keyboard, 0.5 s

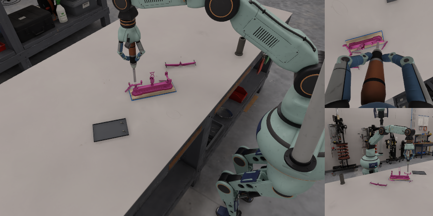R -136 610 883, -1 100 2, -88 -2 47, 22, tips 0 -25 144, 14 7 142, -14 7 142. Base. Camera 836, 0 73 69, 100 1 0

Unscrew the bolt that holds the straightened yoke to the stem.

> d1 f2 w2 k1 e36 j1 x15
